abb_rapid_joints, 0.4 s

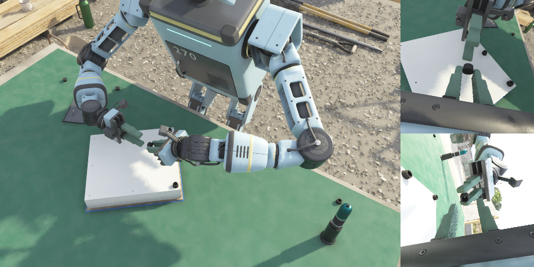R joints 54 37 -52 104 131 -42 7, 435 -11 941, 0 100 0, 0 0 100, 33. L joints 84 49 -75 115 104 -41 -42, 433 47 937, 0 -84 -54, -100 -1 1, 18. Torso joints 434. Base. Camera 937 558 1819, -54 -36 -76, -55 83 0
T_ROB_R: MoveAbsJ [54.5,37.3,-51.5,103.5,131.5,-41.6,7.0], vmax, fine, tool0;
T_ROB_R: g_MoveTo 33.0;
T_ROB_L: MoveAbsJ [83.8,48.9,-75.3,114.7,104.2,-41.5,-41.9], vmax, fine, tool0;
T_ROB_L: g_MoveTo 18.5;
Set_torso [434.4];
Set_base [0.0,0.0,0.0];

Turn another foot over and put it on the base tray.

T_ROB_L: MoveAbsJ [82.5,48.2,-73.9,113.9,106.0,-40.5,-45.1], vmax, fine, tool0;
T_ROB_L: g_MoveTo 0.1;
Set_base [-0.3,0.2,0.0];
